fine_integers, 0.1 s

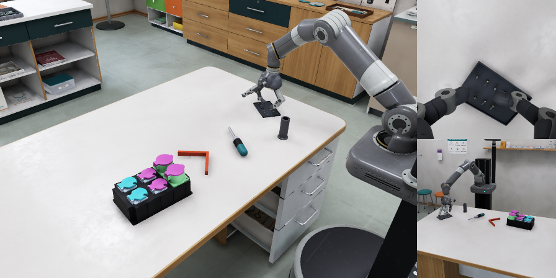R 687 -148 54, 3 4 -100, 100 -3 3, 36, tips 0 -38 163, 30 125 157, 0 21 160, -30 125 157. Base. Camera -129 1197 915, 55 -61 -57, -74 -67 1
68692,-14846,5354,-22502,-21882,-783,3592,0,-3849,16340,3034,12484,15690,0,2073,16037,-3034,12496,15679,0,0,0

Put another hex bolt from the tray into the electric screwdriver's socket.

69856,-18762,4673,-23816,-20510,-981,2376,0,-2999,15806,3034,12475,15651,0,1594,16030,-3034,12427,15742,0,0,0
